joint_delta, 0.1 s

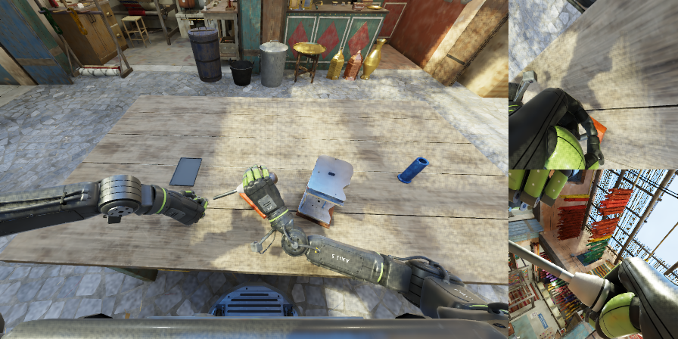R joints 23 33 -71 115 -93 -42 83, 438 16 162, 96 25 -14, -2 55 84, 0, tips 15 42 123, 21 49 125, 4 43 122, -12 47 121, -27 46 107. L joints 82 71 -104 137 65 -40 -93, 380 164 108, 81 -24 -54, 56 57 59, 0, tips 18 -39 106, 19 -52 108, 7 -45 63, -10 -43 56, -22 -41 51. Torso joints 379. Base. Head 0 50. Camera 98 1 583, 64 0 -77, 0 -100 0

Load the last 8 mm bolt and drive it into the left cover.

R499500501503506502496500t505524489i497477487m500498499l498499500 L495506495501496513475500t501496498i501505497m500500500r500500500l500500501 B500500500
